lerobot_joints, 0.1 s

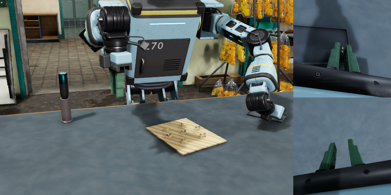R joints 109 21 -47 39 53 -108 -96, 681 -321 238, 1 0 -100, 96 27 1, 26. L joints 106 21 -125 59 79 -107 -22, 510 385 22, -38 77 -50, 90 44 0, 11. Torso joints 412. Base. Camera 1534 -445 513, -92 23 -32, 24 97 0
{"right_j1.pos": 109.1, "right_j2.pos": 20.6, "right_j3.pos": -47.4, "right_j4.pos": 39.4, "right_j5.pos": 53.0, "right_j6.pos": -107.7, "right_j7.pos": -95.6, "right_grip.pos": 24, "left_j1.pos": 105.8, "left_j2.pos": 20.7, "left_j3.pos": -125.1, "left_j4.pos": 58.5, "left_j5.pos": 78.6, "left_j6.pos": -107.4, "left_j7.pos": -22.3, "left_grip.pos": 10, "t1.pos": 412.2, "forward.pos": 0.0, "left.pos": 0.0, "turn_left.pos": 0.0}

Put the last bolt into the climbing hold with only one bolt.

{"right_j1.pos": 109.0, "right_j2.pos": 20.6, "right_j3.pos": -47.4, "right_j4.pos": 39.4, "right_j5.pos": 53.0, "right_j6.pos": -107.7, "right_j7.pos": -95.6, "right_grip.pos": 24, "left_j1.pos": 105.8, "left_j2.pos": 20.8, "left_j3.pos": -125.1, "left_j4.pos": 58.6, "left_j5.pos": 78.6, "left_j6.pos": -107.4, "left_j7.pos": -22.2, "left_grip.pos": 10, "t1.pos": 412.2, "forward.pos": 0.0, "left.pos": 0.1, "turn_left.pos": 0.0}
